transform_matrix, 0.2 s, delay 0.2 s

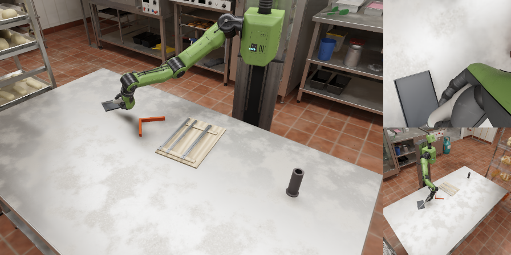R 450 -629 59, -17 -88 -44, -18 46 -87, 22, tips 16 20 124, 24 57 125, 6 57 125, -11 44 57. Base. Camera 1528 187 845, -75 -29 -59, -36 93 0
matrix: -0.970 -0.176 -0.170 0.450 0.071 0.462 -0.884 -0.629 0.234 -0.869 -0.435 0.059; gripper: 0.022; thumb: 0.016 0.020 0.124; index: 0.024 0.057 0.125; middle: 0.006 0.057 0.125; ring: -0.011 0.044 0.057
base: 0.000 0.000 0.000

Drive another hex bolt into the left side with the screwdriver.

matrix: -0.970 -0.176 -0.170 0.450 0.070 0.465 -0.883 -0.633 0.234 -0.868 -0.438 0.058; gripper: 0.007; thumb: 0.015 0.041 0.119; index: 0.022 0.048 0.121; middle: 0.006 0.050 0.122; ring: -0.010 0.044 0.055
